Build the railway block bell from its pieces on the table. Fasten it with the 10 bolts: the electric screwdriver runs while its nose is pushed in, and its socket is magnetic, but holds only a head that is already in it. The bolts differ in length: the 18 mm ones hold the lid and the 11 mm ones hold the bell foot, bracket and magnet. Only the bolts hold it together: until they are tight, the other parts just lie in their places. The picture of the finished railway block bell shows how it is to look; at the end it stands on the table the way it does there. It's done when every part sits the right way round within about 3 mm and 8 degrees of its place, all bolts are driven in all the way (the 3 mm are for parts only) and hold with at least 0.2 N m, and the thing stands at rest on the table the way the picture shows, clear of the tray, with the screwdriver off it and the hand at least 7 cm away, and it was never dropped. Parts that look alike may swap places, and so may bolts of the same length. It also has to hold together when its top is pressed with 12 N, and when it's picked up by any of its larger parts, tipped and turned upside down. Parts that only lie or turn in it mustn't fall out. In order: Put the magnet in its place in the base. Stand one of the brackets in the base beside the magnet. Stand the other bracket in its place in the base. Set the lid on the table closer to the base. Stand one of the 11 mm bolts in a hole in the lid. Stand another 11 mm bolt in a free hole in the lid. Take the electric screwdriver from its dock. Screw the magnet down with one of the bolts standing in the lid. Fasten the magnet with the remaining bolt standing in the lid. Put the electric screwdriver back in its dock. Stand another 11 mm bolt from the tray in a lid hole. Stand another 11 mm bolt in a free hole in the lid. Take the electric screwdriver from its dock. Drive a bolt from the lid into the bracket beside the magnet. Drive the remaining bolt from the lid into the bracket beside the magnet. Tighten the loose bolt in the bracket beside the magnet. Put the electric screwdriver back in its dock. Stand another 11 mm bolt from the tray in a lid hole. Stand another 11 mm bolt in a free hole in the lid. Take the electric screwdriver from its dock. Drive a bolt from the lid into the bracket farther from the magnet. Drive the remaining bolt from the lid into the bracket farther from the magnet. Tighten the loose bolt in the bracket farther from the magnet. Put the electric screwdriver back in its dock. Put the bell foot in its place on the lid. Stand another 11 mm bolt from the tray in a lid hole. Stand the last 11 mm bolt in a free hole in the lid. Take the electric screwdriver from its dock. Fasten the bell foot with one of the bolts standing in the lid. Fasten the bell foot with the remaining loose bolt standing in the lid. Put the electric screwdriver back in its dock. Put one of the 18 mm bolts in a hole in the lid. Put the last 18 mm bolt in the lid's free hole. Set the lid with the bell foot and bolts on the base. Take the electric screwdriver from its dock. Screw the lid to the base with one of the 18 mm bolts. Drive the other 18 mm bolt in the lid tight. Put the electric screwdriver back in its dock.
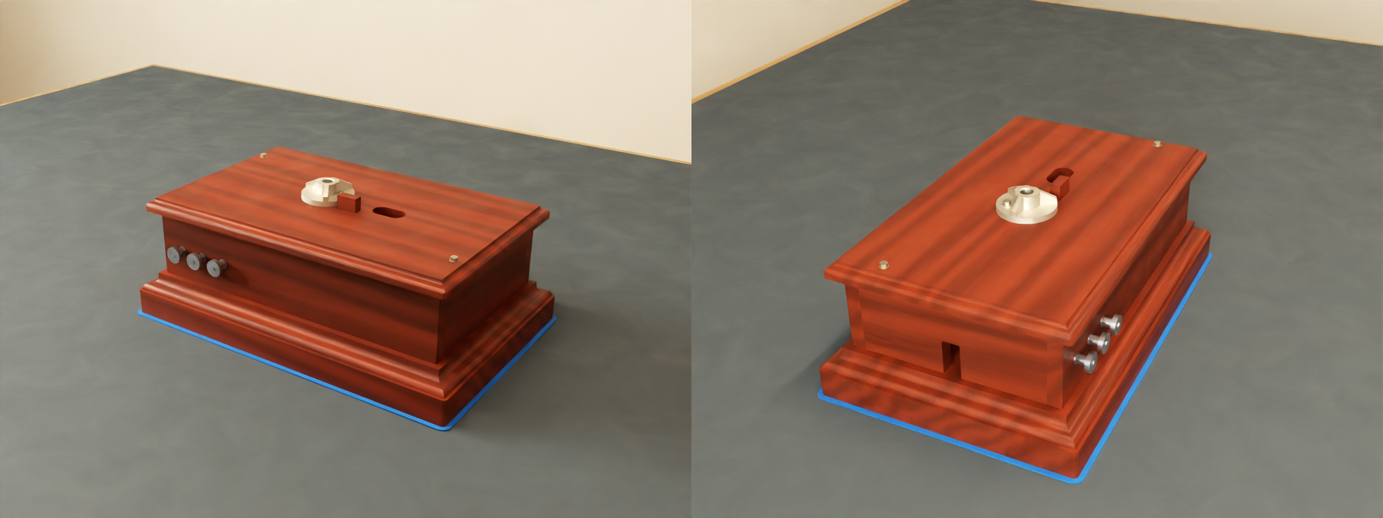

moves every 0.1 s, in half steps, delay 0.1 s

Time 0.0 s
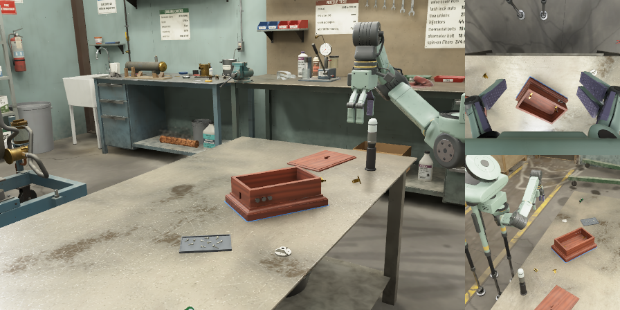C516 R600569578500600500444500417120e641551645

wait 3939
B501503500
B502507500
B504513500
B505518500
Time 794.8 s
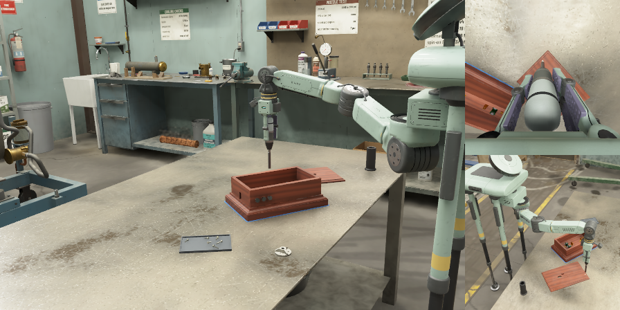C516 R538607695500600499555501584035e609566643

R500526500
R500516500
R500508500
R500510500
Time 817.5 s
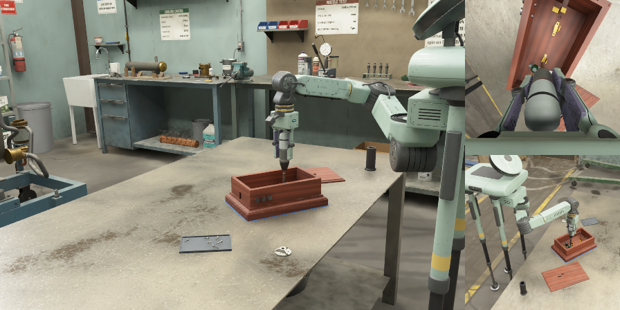C516 R546606624500600500431500573035e632563645

hold
hold
R500506500
R500508500
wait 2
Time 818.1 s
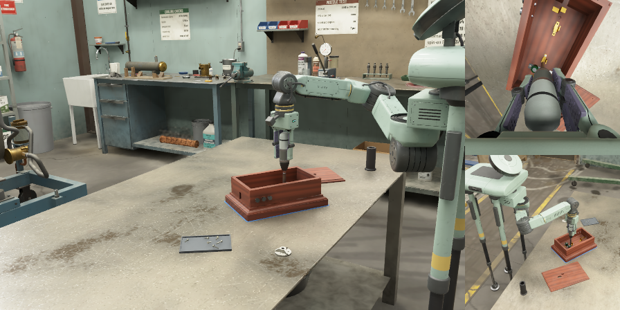C516 R546607624500600500432500574035e632563645

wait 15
R500504500
R500502500
R500496500
R500490500
R500480500
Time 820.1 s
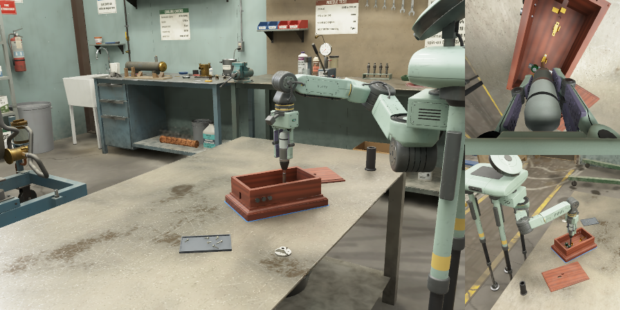C516 R546606624500600500432500574035e632563645

R500464500
R502448501
R503440503500502500500
R515436512500508500500
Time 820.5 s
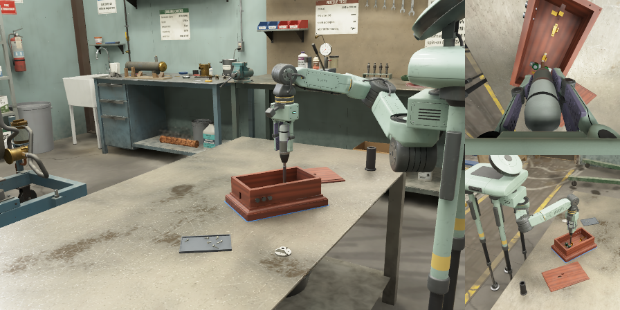C516 R546598624500600499432501574035e631560644

R530440522500516500500
R549456540500524500500
R565472555500528500500
R576484564500530500500
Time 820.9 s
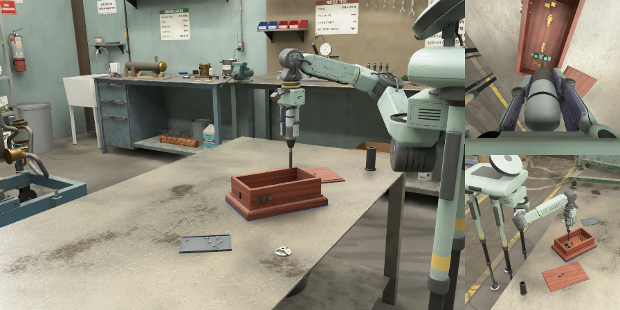C516 R554587631500600500443500582035e637555642

R579492567500528500500
R582494570501528498500
R584494571501526498500
R582496570501524498500
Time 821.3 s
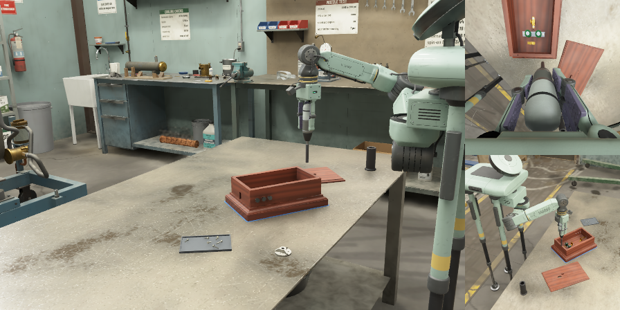C516 R571585645500600499462501593035e654557640

R583498568501524498500e567486466
R582498566500524500500e563478460
R578494564502524501500
R579494567501524498500
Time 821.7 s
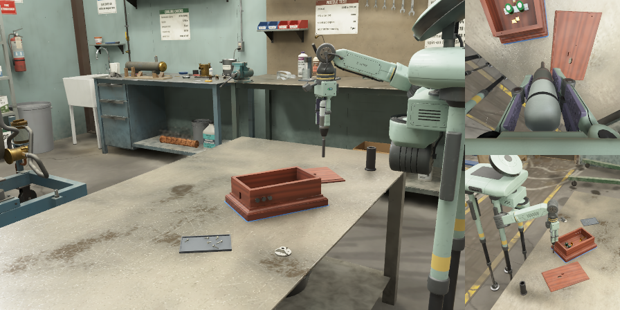C516 R589585660500600499479501598035e668556633

R580496565501522498500
R582498566500522500500
R583498568500524500500
R580496570503524499500
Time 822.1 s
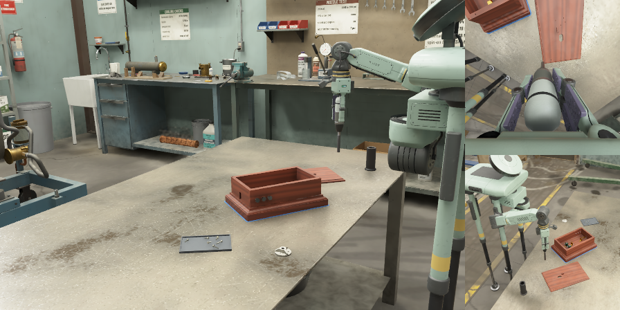C516 R609585677500600499499501600035e678558629

R582496570503524499500
R584498571501526498500
R582500570501526498500
R582500570503526499500
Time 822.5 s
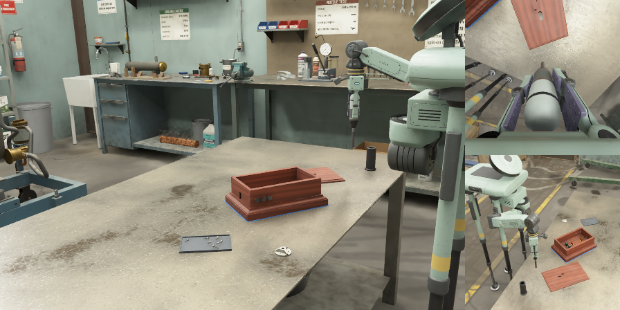C516 R627585692500600499518501598035e680558628

R581498568502528501500
R575500561503530499500
R565504555501528498500
R547510544501524498500
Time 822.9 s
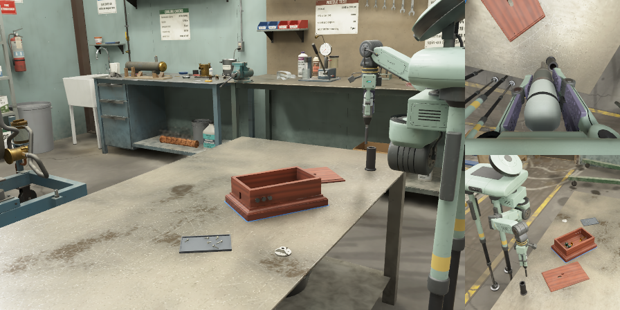C516 R642585704500600499537501593035e678559629

R533512532503518499500
R515514517503510499500
R504518506
R500532500
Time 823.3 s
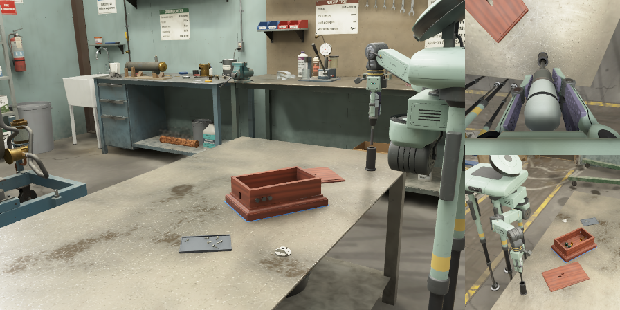C516 R648589710500600500547501588035e676560631

R500548500
R500560500
R498568499
R498564499
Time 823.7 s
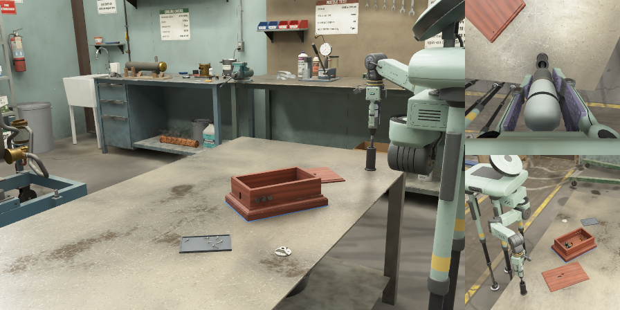C516 R648600710500600500547500588035e680565630

R501560498
R501546498
R501528498
R500514500
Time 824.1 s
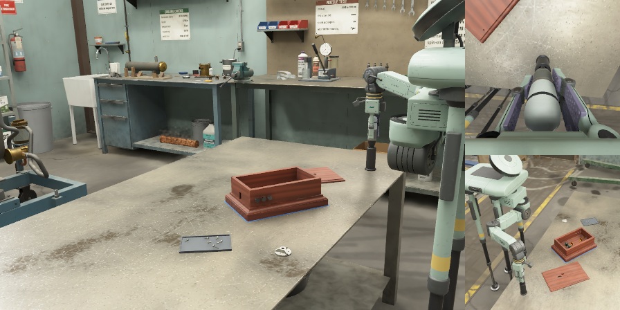C516 R648612710500600500547500588035e684572630

R500506500
R500502500
hold
hold
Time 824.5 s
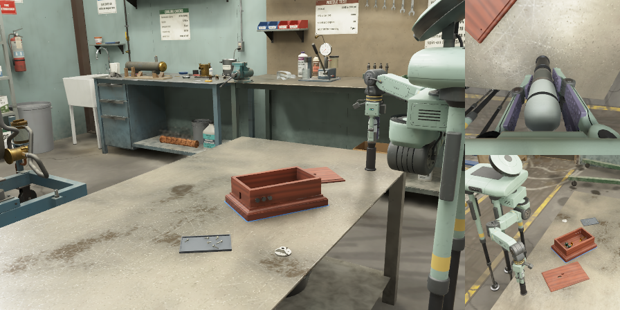C516 R648614710500600500547500588035e685573630

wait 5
R500500500500500500522
hold
hold
R500500500
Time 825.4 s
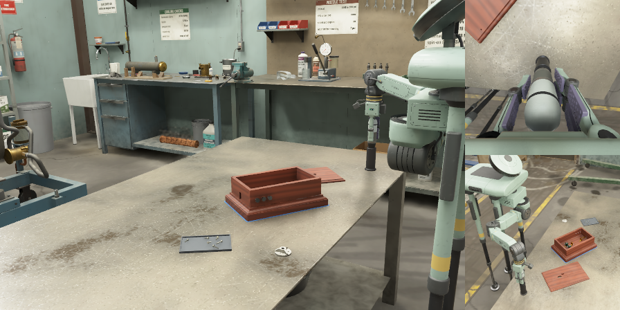C516 R648614710500600500547500588048e685573630

hold
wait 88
R500498500
R500492500
R500482500
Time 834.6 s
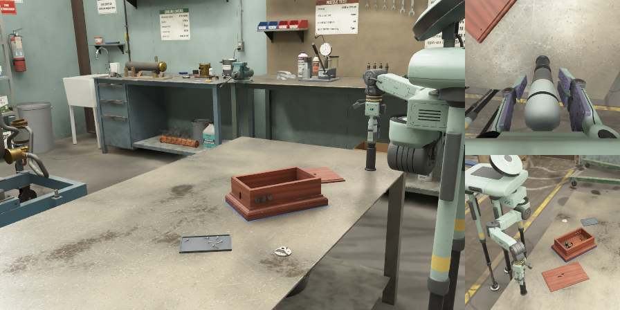C516 R648614710500600500547500588058e685573630

R500468500
R501452498
R501436498
R499430497
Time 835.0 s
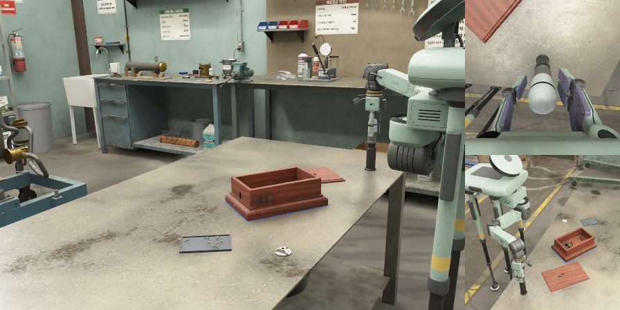C516 R649607710500600500547500588058e683569630

R498428499
R492430493500498500503
R481434482500492500500
R464444467500486500494
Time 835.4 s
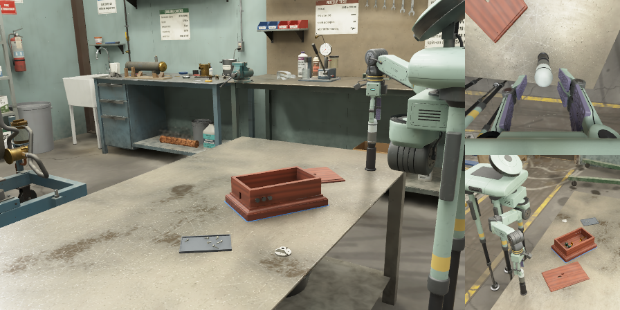C516 R648592709500600500546500589058e679562630

R449456450500482500500
R438470439500480500488
R426482431498480499500
R425494428498482499500
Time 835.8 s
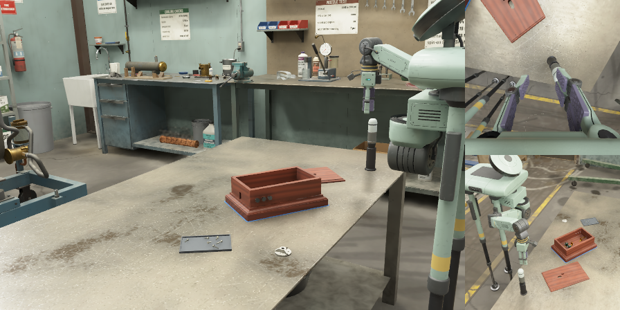C516 R637582699500600500535500594048e679557627

R424500426499484502497
R423504423499484502494
R423510423497484501500
R424512426497486501500
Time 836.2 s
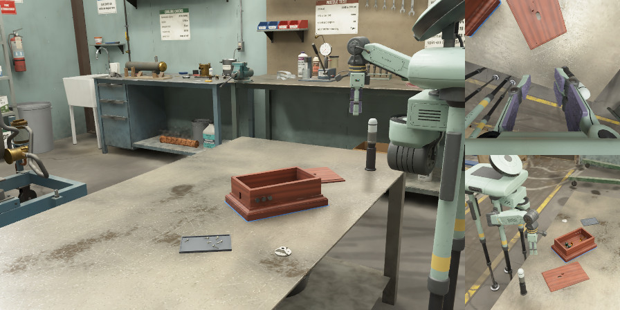C516 R621581683500600501522499598042e681556625

R422514425497486501500
R421514422497486501495
R418514423497486501500
R419514426499486502500e467504524
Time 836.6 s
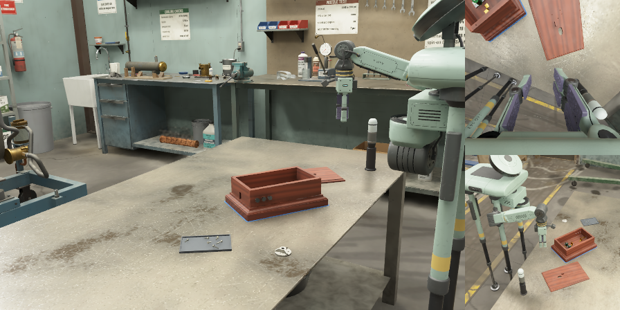C516 R605584667501600500512500599037e679555627

R418516430499486502500
R417518432499486502495
R415520431497486501500
R415520431497486501500
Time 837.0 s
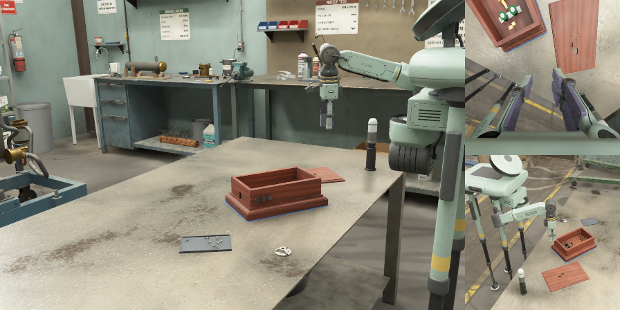C516 R585588649500600500500500600033e668554633

R415520433499486502500
R418520434500488500496
R423520434500488500500
R427522433499488502500
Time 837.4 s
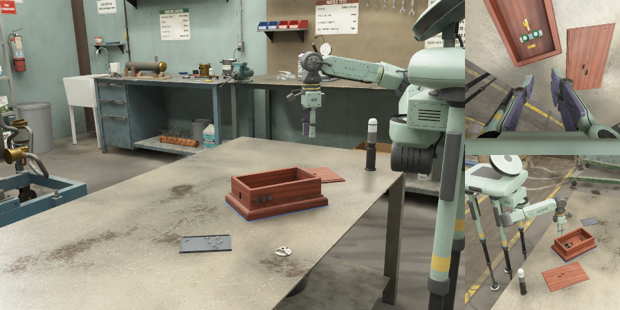C516 R569592636501600500491500600028e656552636

R429526428499486502497e427514523
R433528425499486502495e418528528
R434528421499488502500
R435526419499488502500
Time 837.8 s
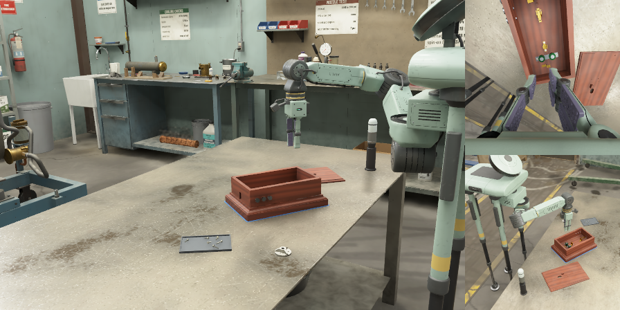C516 R553597621501600500481500598024e640553641

R434524416499486502500e411502498
R435526419500486500495e406516498
R432528420499488502500
R429530423499488502500
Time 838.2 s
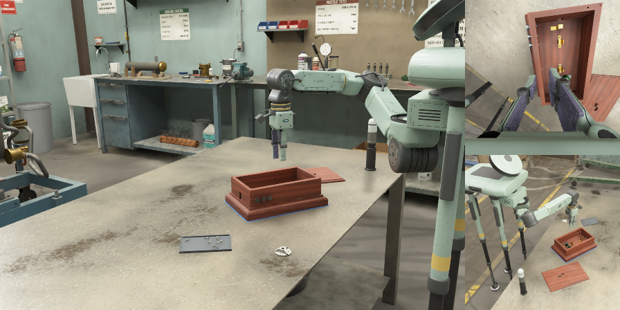C516 R539603603501600500471500596019e620555641

R430528426499486502500
R429532428499486502495e401528479
R427534429499486502500e397546477
R426536431499486502500
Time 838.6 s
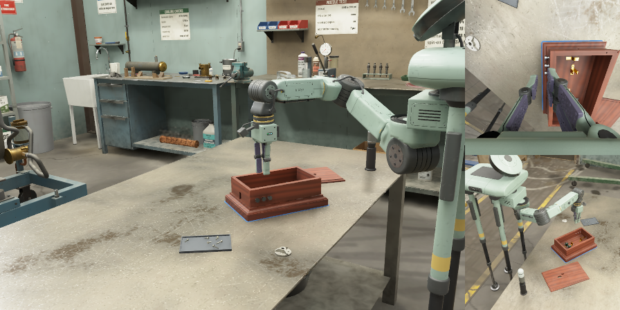C516 R524609586501600500462500592014e599557636

R427536429499486502500
R428534431501486503497
R427538429499484502500
R432542433499484502500
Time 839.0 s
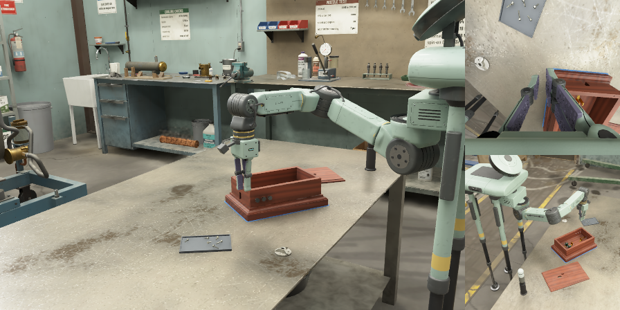C516 R508617571501600500452500588010e578563627

R432546433499484502500
R431550435501484503500
R436556439501482503500
R445560449499482502500
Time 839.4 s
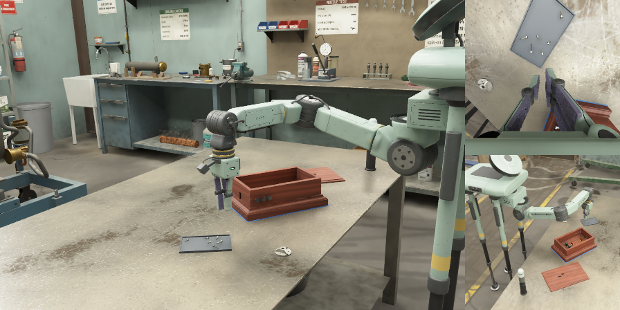C516 R492628554501600501441500580011e559571610

R455562461499484502500
R468558473499488502500
R482546486
R491532496499498502500
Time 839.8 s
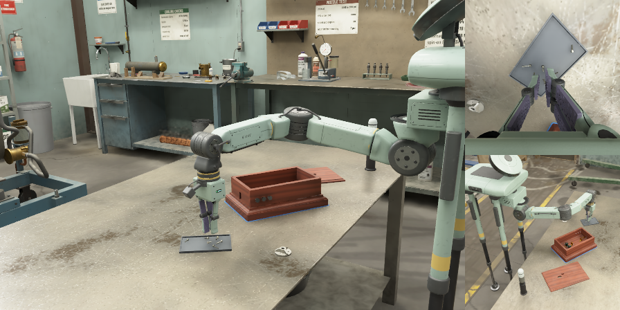C516 R484640546501600500433500574011e553577603

R497518501499498502500
R500508500
hold
hold
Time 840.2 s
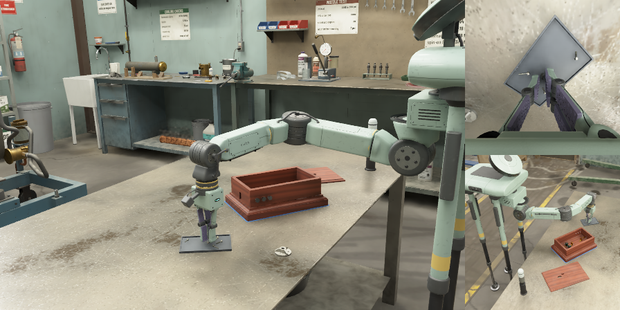C516 R483645546500600500432500573011e553580603

hold
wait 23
R500502500
R500506500502498501500
R500510500501496503500
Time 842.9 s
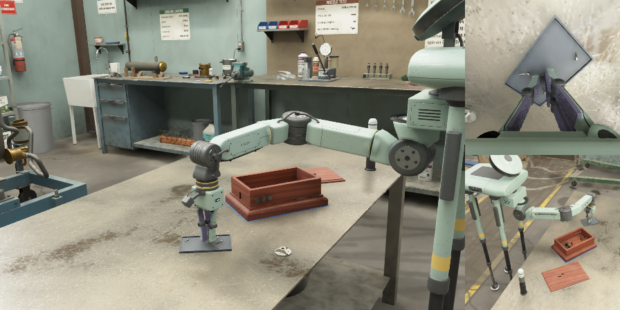C516 R483645546500600500432500573011e553580603

R500510500499496502500
R499508502
hold
hold
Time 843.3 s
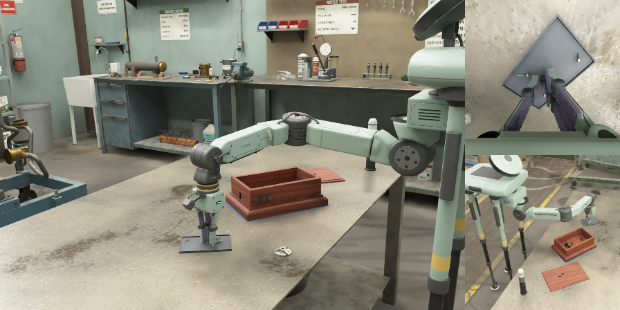C516 R483647546499600500430499572011e553580603

R500500500502500501489
hold
hold
hold
hold
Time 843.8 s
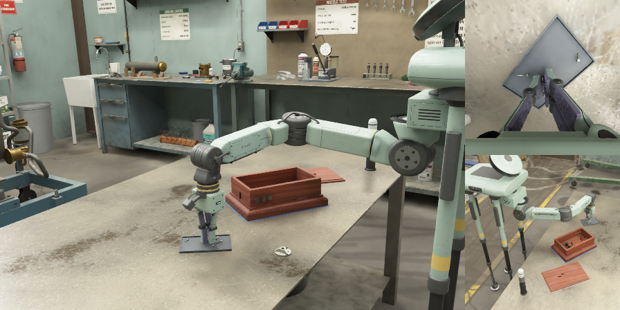C516 R483647546499600501430499572007e553580603

hold
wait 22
R500498500
R500494500
R500482504500496500500
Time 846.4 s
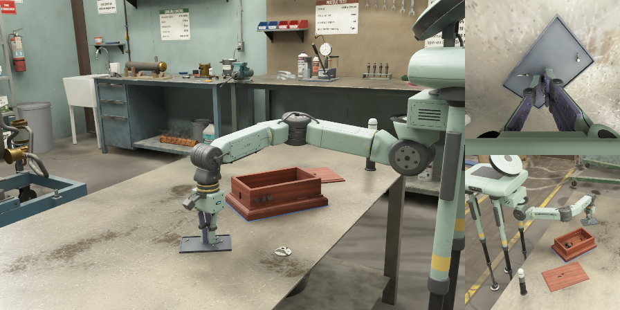C516 R483646546499600501430499572006e553580603

R505466510500490500500
R509454527498482499500
R514450548498472499500
R520454570500462500500
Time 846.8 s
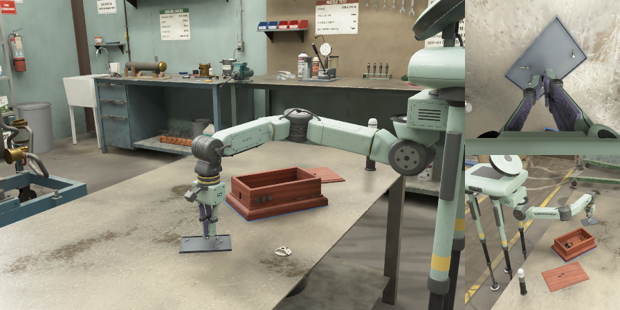C516 R484640548499600501425499566006e555577605

R525460585501456498500
R530466595501456498500
R530470600501458498500
R530470600500458500500
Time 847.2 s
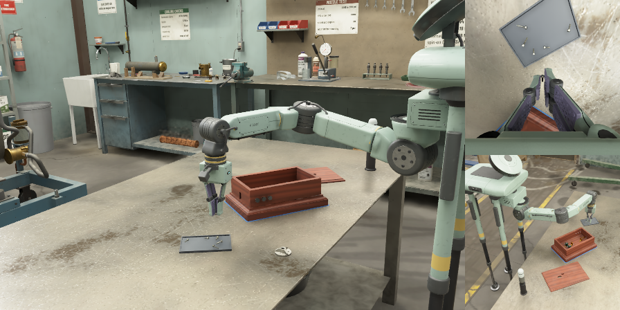C516 R489631566499600500409499540006e564573617

R531472598500460500500
R532472600501460498500e555502547
R530474600501458498500
R528476599501456498500
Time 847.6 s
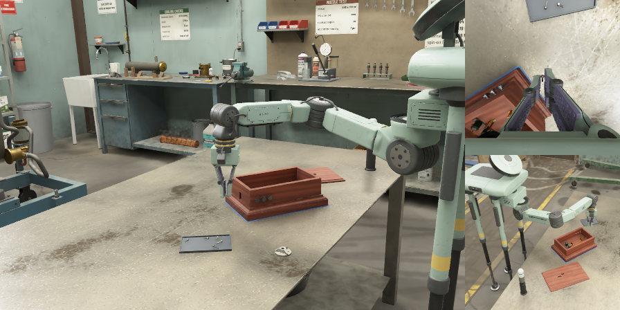C516 R497624590499600499400499507006e580573631

R530476600502454501500
R529482593502456501500
R522494575500460500500
R517502556501468498500
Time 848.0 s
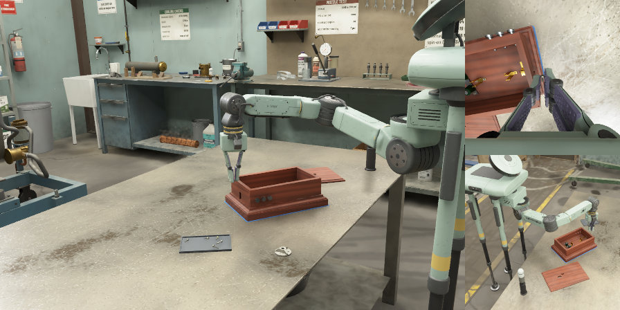C516 R502620608498600499402498478006e588573636

R509510531501480498500
R503514514502488501500
R500512504
hold
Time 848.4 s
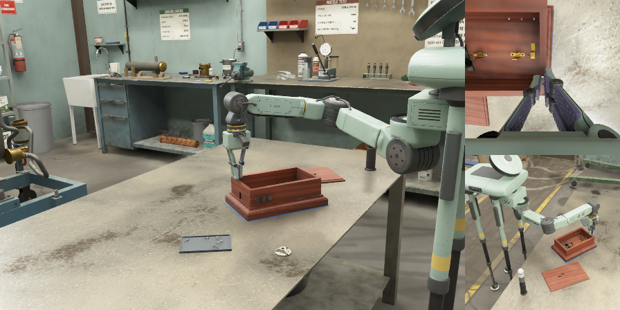C516 R504621617499600499408499461006e592575639

hold
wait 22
R502500501
R504502500501502503500
hold
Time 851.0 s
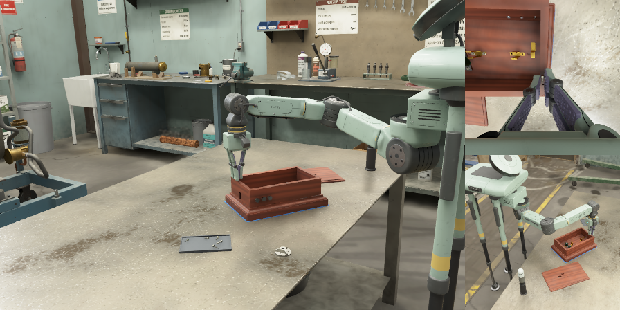C516 R505622617499600500408498461006e592575639

R502504501500500500514
R500504500500500500508
hold
hold
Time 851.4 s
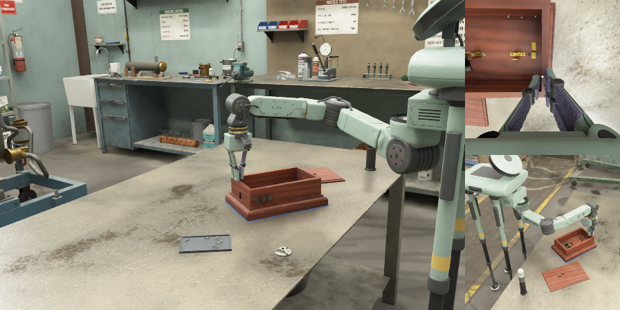C516 R505623617497600500408498461013e593575640

hold
hold
R500496500
R501488498500504500500
R501480498501508503500
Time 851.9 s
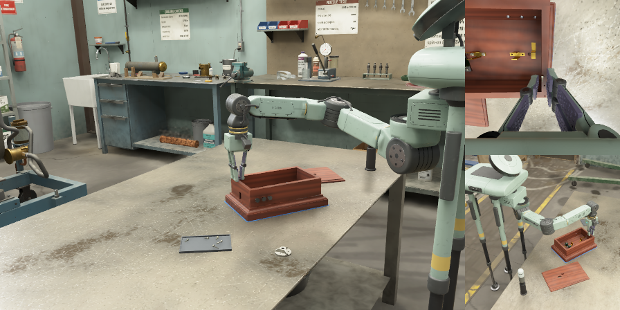C516 R505622617497600500408498462014e593575640

R500480500507522505500
R500482500510538508500
R499488497514554514500
R500496496517570517500
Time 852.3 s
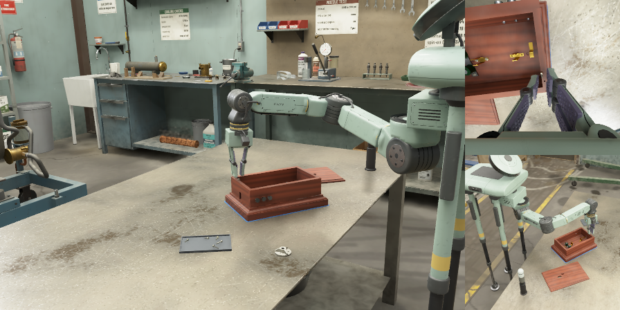C516 R505618616494600505403495477014e594572639

R501502496517576522500
R501502498518578526500
R503502499516578530500e504480495
R501502496514578535500
